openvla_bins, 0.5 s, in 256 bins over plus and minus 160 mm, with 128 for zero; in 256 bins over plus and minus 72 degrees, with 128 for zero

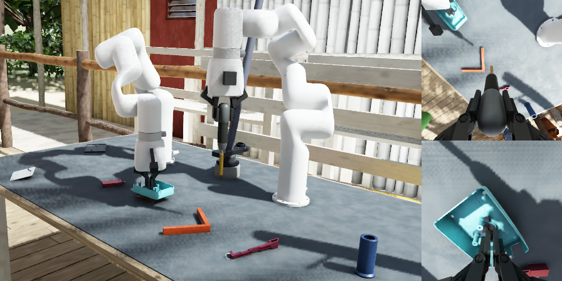R -203 139 1419, -3 96 26, -96 4 -27, 4. L 37 -79 1194, -4 97 23, 97 -2 24, 35. Camera 518, 4 -97 -22

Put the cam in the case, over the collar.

128 128 128 128 128 128 53 128 128 128 128 128 128 0
